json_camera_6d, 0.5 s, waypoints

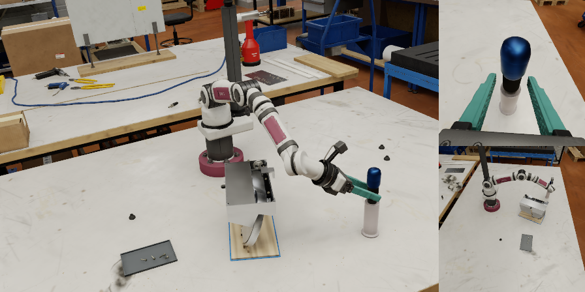R 405 122 1177, 87 33 36, 21 42 -88, 50. Camera 818, -10 -89 -45
{"arm": {"position": [0.405, 0.122, 1.177], "rotation": [0.440, -0.846, -0.301, 0.205, 0.422, -0.883], "gripper": 0.050}}

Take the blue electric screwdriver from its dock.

{"arm": {"position": [0.420, 0.128, 1.182], "rotation": [0.442, -0.846, -0.298, 0.203, 0.418, -0.885], "gripper": 0.050}}
